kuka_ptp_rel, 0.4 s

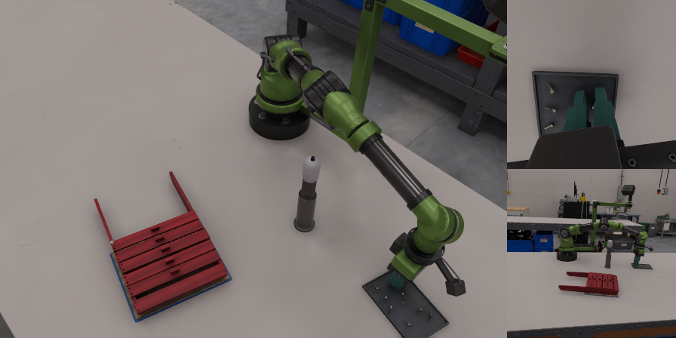R joints -59 68 35 48 -63 95 147, 174 532 20, -1 -14 -99, -100 -1 1, 11. Camera 744 731 910, -45 -51 -73, -75 67 0

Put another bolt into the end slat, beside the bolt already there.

PTP_REL {A1 0.01, A2 0.18, A3 -0.05, A4 0.35, A5 0.16, A6 -0.63, A7 0.54}
GRIP(0.0)
